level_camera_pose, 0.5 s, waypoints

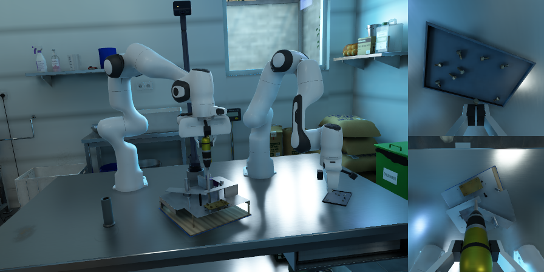R -9 264 1135, 1 100 -2, -100 0 -10, 34. L 523 529 1252, -2 100 0, -26 -1 -96, 3. Camera 572, -1 20 98, 100 6 0
R498566534501600498400500490034 L631632563498600500474499404003

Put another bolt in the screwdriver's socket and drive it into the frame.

R512551544500600499400500490025 L609625562468595501545515412005
